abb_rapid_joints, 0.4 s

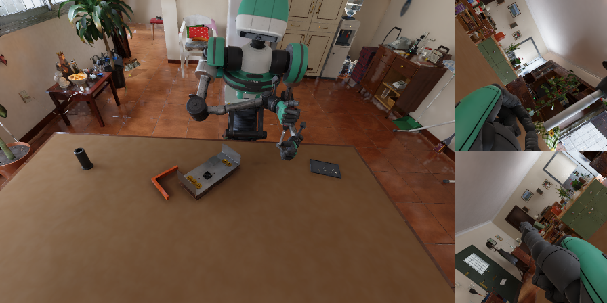R joints 63 16 -79 118 147 69 -16, 474 166 1099, 48 87 8, 87 -49 12, 0, tips 66 94 80, 22 37 69, 5 32 58, -11 29 55, -28 36 68. L joints -14 6 1 111 120 -36 -16, 451 103 902, 29 -93 24, -94 -32 -8, 0, tips 18 -39 106, 19 -52 108, 6 -43 71, -10 -40 63, -22 -40 57. Torso joints 229. Base. Camera 1157 -175 1515, -74 5 -68, 1 100 7
T_ROB_R: MoveAbsJ [63.1,16.2,-78.8,118.0,146.9,69.0,-15.8], vmax, fine, tool0;
T_ROB_R: g_MoveTo 0.0;
T_ROB_R: Set_thumb [66.4,94.0,79.7];
T_ROB_R: Set_index [21.7,36.6,68.8];
T_ROB_R: Set_middle [5.3,31.7,57.8];
T_ROB_R: Set_ring [-11.3,29.3,54.8];
T_ROB_R: Set_little [-27.5,36.1,67.7];
T_ROB_L: MoveAbsJ [-13.8,5.8,0.9,111.4,120.3,-35.9,-16.2], vmax, fine, tool0;
T_ROB_L: g_MoveTo 0.0;
T_ROB_L: Set_thumb [17.9,-38.9,106.3];
T_ROB_L: Set_index [19.1,-51.8,107.7];
T_ROB_L: Set_middle [6.4,-43.2,70.7];
T_ROB_L: Set_ring [-10.0,-40.3,62.7];
T_ROB_L: Set_little [-21.6,-40.0,57.0];
Set_torso [229.2];
Set_base [0.0,0.0,0.0];

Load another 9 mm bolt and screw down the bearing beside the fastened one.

T_ROB_R: MoveAbsJ [63.2,16.2,-78.6,118.1,147.4,69.2,-16.2], vmax, fine, tool0;
T_ROB_R: Set_thumb [64.0,95.3,79.7];
T_ROB_R: Set_index [22.1,37.4,65.1];
T_ROB_R: Set_middle [5.2,34.9,56.8];
T_ROB_R: Set_ring [-11.2,31.6,52.1];
T_ROB_R: Set_little [-28.0,37.0,64.9];
T_ROB_L: MoveAbsJ [-15.6,8.4,-0.6,114.6,120.4,-30.1,-17.3], vmax, fine, tool0;
T_ROB_L: Set_thumb [17.9,-43.9,103.3];
T_ROB_L: Set_index [20.1,-46.8,104.7];
T_ROB_L: Set_middle [6.5,-43.3,66.2];
T_ROB_L: Set_ring [-9.9,-41.2,58.5];
T_ROB_L: Set_little [-20.7,-41.0,54.0];
Set_base [0.0,-0.1,0.0];
